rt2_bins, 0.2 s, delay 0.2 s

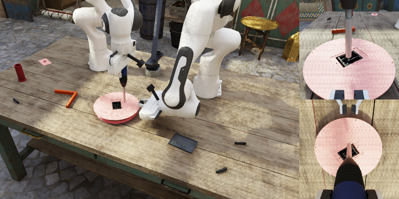R 434 25 1005, 0 0 -100, 100 1 0, 37. L 434 121 854, -1 -98 -19, -100 1 0, 11. Camera 1332 540 1603, -74 -31 -59, -40 92 2

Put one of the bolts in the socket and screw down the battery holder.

0 129 122 118 128 128 128 166 129 112 121 151 127 127 240
